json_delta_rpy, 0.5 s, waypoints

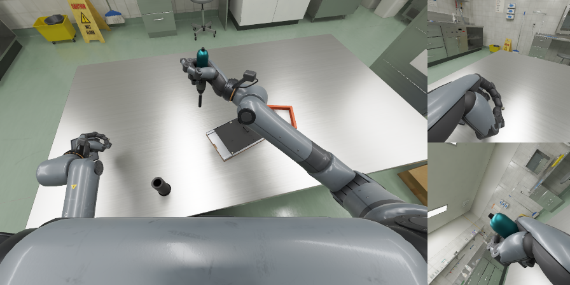R 508 92 327, -20 97 11, 98 19 11, 0, tips 38 59 105, 24 38 69, 6 37 69, -13 33 63. L 442 418 62, 54 -39 -74, -57 -82 1, 0, tips 18 -41 107, 24 -52 108, 6 -44 65, -13 -42 58. Base. Head 0 60. Camera 118 0 611, 50 0 -87, 0 -100 0

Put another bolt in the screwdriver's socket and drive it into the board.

{"right": {"position": {"x": -49.2, "y": 112.0, "z": 0.2}, "rotation": {"roll": -2.8, "pitch": -0.5, "yaw": 14.7}, "thumb": {"thumb_x": -1.0, "thumb_y": 2.5, "thumb_z": -1.0}, "index": {"index_x": 0.0, "index_y": 9.0, "index_z": -13.0}, "middle": {"middle_x": 1.0, "middle_y": 7.7, "middle_z": -9.7}, "ring": {"ring_x": 0.0, "ring_y": 8.9, "ring_z": -8.7}}, "left": {"position": {"x": 19.9, "y": -109.6, "z": 30.4}, "rotation": {"roll": -25.2, "pitch": -16.9, "yaw": -10.9}, "thumb": {"thumb_x": 0.5, "thumb_y": -1.0, "thumb_z": -1.0}, "index": {"index_x": 0.0, "index_y": 3.7, "index_z": -2.7}, "middle": {"middle_x": 0.0, "middle_y": 0.0, "middle_z": -0.5}, "ring": {"ring_x": 0.1, "ring_y": 0.2, "ring_z": -0.8}}, "head": {"pan": -0.1, "tilt": 0.0}}
